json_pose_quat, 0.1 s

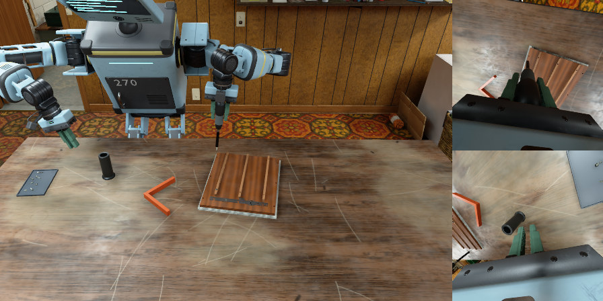R 457 -167 909, 4 34 -94, -20 -92 -34, 11. L 364 349 971, -1 -9 -100, 9 99 -9, 36. Base. Camera 1489 387 1587, -83 -1 -56, -1 100 0
{"right": {"position": [0.457, -0.167, 0.909], "rotation": [0.171, -0.980, 0.101, -0.001], "gripper": 0.011}, "left": {"position": [0.364, 0.349, 0.971], "rotation": [0.003, -0.047, -0.998, 0.046], "gripper": 0.036}, "base": [0.000, 0.000, 0.000]}

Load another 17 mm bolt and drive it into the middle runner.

{"right": {"position": [0.460, -0.209, 0.908], "rotation": [0.132, -0.952, 0.275, 0.022]}, "left": {"position": [0.353, 0.370, 0.961], "rotation": [0.001, -0.047, -0.999, 0.006], "gripper": 0.000}}
